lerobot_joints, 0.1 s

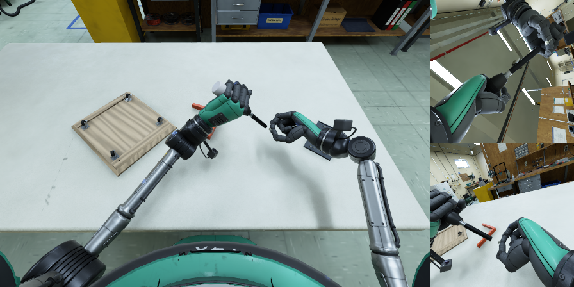R joints -9 15 11 116 69 -58 9, 440 -161 123, 8 83 -55, 100 -5 7, 0, tips 18 41 105, 19 53 107, 7 45 63, -11 43 56, -22 42 51. L joints 11 12 -33 99 -28 32 -22, 496 -68 252, 91 -36 22, 42 74 -53, 0, tips 35 -64 102, 20 -38 67, 6 -36 67, -9 -33 63, -22 -31 60. Torso joints 281. Base. Head 0 52. Camera 112 0 562, 54 0 -84, 0 -100 0
{"right_j1.pos": -9.1, "right_j2.pos": 14.8, "right_j3.pos": 10.8, "right_j4.pos": 115.6, "right_j5.pos": 69.1, "right_j6.pos": -58.4, "right_j7.pos": 9.0, "right_grip.pos": 0, "right_thumb_x.pos": 17.9, "right_thumb_y.pos": 40.6, "right_thumb_z.pos": 105.5, "right_index_x.pos": 19.2, "right_index_y.pos": 53.3, "right_index_z.pos": 107.2, "right_middle_x.pos": 6.7, "right_middle_y.pos": 44.8, "right_middle_z.pos": 62.9, "right_ring_x.pos": -10.5, "right_ring_y.pos": 42.6, "right_ring_z.pos": 56.4, "right_little_x.pos": -22.1, "right_little_y.pos": 42.0, "right_little_z.pos": 51.2, "left_j1.pos": 10.5, "left_j2.pos": 12.1, "left_j3.pos": -32.9, "left_j4.pos": 98.9, "left_j5.pos": -27.5, "left_j6.pos": 31.8, "left_j7.pos": -22.5, "left_grip.pos": 0, "left_thumb_x.pos": 34.6, "left_thumb_y.pos": -63.9, "left_thumb_z.pos": 102.4, "left_index_x.pos": 19.9, "left_index_y.pos": -37.8, "left_index_z.pos": 67.1, "left_middle_x.pos": 5.7, "left_middle_y.pos": -36.1, "left_middle_z.pos": 67.2, "left_ring_x.pos": -9.4, "left_ring_y.pos": -32.5, "left_ring_z.pos": 62.7, "left_little_x.pos": -21.9, "left_little_y.pos": -31.0, "left_little_z.pos": 60.3, "t1.pos": 280.6, "forward.pos": 0.0, "left.pos": 0.0, "turn_left.pos": 0.0, "pan.pos": 0.1, "tilt.pos": 52.0}

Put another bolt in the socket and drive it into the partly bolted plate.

{"right_j1.pos": -9.2, "right_j2.pos": 14.8, "right_j3.pos": 10.8, "right_j4.pos": 116.0, "right_j5.pos": 69.1, "right_j6.pos": -58.4, "right_j7.pos": 9.1, "right_grip.pos": 0, "right_thumb_x.pos": 18.1, "right_thumb_y.pos": 45.4, "right_thumb_z.pos": 103.2, "right_index_x.pos": 19.5, "right_index_y.pos": 48.3, "right_index_z.pos": 104.1, "right_middle_x.pos": 6.7, "right_middle_y.pos": 44.8, "right_middle_z.pos": 63.4, "right_ring_x.pos": -10.7, "right_ring_y.pos": 42.8, "right_ring_z.pos": 56.2, "right_little_x.pos": -21.5, "right_little_y.pos": 42.0, "right_little_z.pos": 51.6, "left_j1.pos": 10.6, "left_j2.pos": 12.1, "left_j3.pos": -33.1, "left_j4.pos": 99.0, "left_j5.pos": -27.6, "left_j6.pos": 31.4, "left_j7.pos": -22.3, "left_grip.pos": 0, "left_thumb_x.pos": 34.5, "left_thumb_y.pos": -65.6, "left_thumb_z.pos": 102.3, "left_index_x.pos": 20.0, "left_index_y.pos": -45.9, "left_index_z.pos": 55.2, "left_middle_x.pos": 5.3, "left_middle_y.pos": -44.4, "left_middle_z.pos": 60.7, "left_ring_x.pos": -10.6, "left_ring_y.pos": -42.1, "left_ring_z.pos": 55.8, "left_little_x.pos": -21.1, "left_little_y.pos": -39.1, "left_little_z.pos": 47.5, "t1.pos": 280.6, "forward.pos": 0.0, "left.pos": -0.2, "turn_left.pos": 0.0, "pan.pos": 0.2, "tilt.pos": 52.0}
